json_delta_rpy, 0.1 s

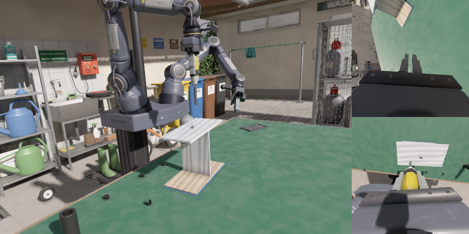R 434 -154 405, 0 0 -100, 23 -97 0, 33. L 430 250 170, 27 -73 -63, -50 45 -74, 10. Base. Camera 929 -908 436, -61 76 -23, 79 61 -7

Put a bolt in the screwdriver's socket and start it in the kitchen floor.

{"right": {"position": {"x": -2.9, "y": -18.5, "z": -7.5}, "rotation": {"roll": -0.2, "pitch": 0.1, "yaw": -2.1}, "grip": 0.00}, "left": {"position": {"x": -2.5, "y": 13.6, "z": -5.4}, "rotation": {"roll": 4.8, "pitch": -4.0, "yaw": -5.2}}}
